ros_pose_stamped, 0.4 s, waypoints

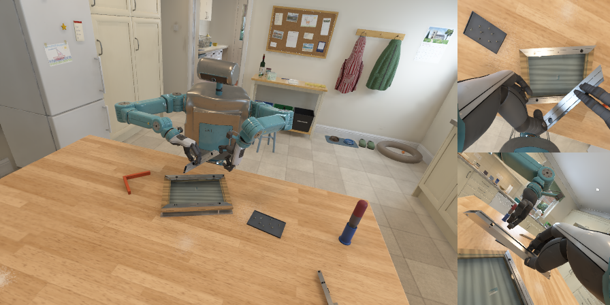R 589 -69 954, 25 42 -87, 53 69 49, 8, tips 15 35 124, 23 59 125, 6 59 125. L 561 40 967, -55 -70 -46, -32 -34 89, 25, tips 16 -19 106, 16 -74 108, 6 -44 75. Base. Camera 1465 23 1501, -87 5 -48, 0 99 10
right_pose: {position: {x: 0.5886, y: -0.0689, z: 0.9539}, orientation: {x: 0.306, y: 0.917, z: 0.248, w: 0.056}}
right_gripper: {position: 0.0085}
right_thumb: {thumb_x: 0.0146, thumb_y: 0.0353, thumb_z: 0.1241}
right_index: {index_x: 0.0233, index_y: 0.0586, index_z: 0.1250}
right_middle: {middle_x: 0.0057, middle_y: 0.0589, middle_z: 0.1250}
left_pose: {position: {x: 0.5606, y: 0.0397, z: 0.9669}, orientation: {x: 0.803, y: -0.295, z: -0.158, w: 0.493}}
left_gripper: {position: 0.0246}
left_thumb: {thumb_x: 0.0159, thumb_y: -0.0193, thumb_z: 0.1061}
left_index: {index_x: 0.0164, index_y: -0.0742, index_z: 0.1078}
left_middle: {middle_x: 0.0060, middle_y: -0.0436, middle_z: 0.0747}
base: {forward: 0.0000, left: 0.0000, turn_left: 0.000}

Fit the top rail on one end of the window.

right_pose: {position: {x: 0.5759, y: -0.0376, z: 0.9613}, orientation: {x: 0.244, y: 0.930, z: 0.269, w: 0.057}}
right_gripper: {position: 0.0000}
right_thumb: {thumb_x: 0.0172, thumb_y: 0.0533, thumb_z: 0.1174}
right_index: {index_x: 0.0217, index_y: 0.0491, index_z: 0.1214}
right_middle: {middle_x: 0.0054, middle_y: 0.0509, middle_z: 0.1211}
left_pose: {position: {x: 0.5630, y: 0.0187, z: 0.9696}, orientation: {x: 0.801, y: -0.234, z: -0.169, w: 0.524}}
left_gripper: {position: 0.0249}
left_thumb: {thumb_x: 0.0160, thumb_y: -0.0191, thumb_z: 0.1061}
left_index: {index_x: 0.0164, index_y: -0.0744, index_z: 0.1079}
left_middle: {middle_x: 0.0060, middle_y: -0.0436, middle_z: 0.0748}
base: {forward: -0.0001, left: 0.0001, turn_left: 0.000}
